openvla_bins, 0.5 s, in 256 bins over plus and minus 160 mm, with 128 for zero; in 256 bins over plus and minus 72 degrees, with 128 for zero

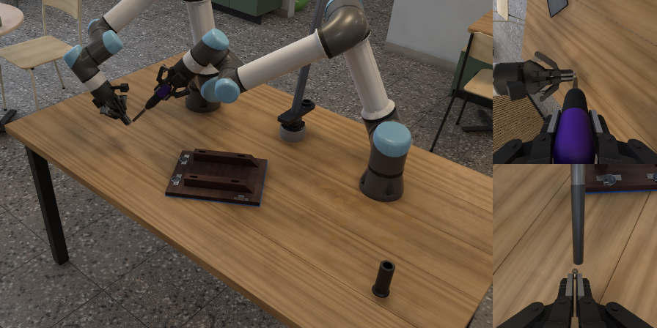R -439 -165 1906, 53 74 41, -18 58 -80, 2. L -285 -250 1811, -69 52 50, 70 64 31, 31. Camera 1866, 4 -81 -59

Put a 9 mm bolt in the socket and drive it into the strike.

131 128 125 128 128 128 0 128 128 128 128 128 128 63
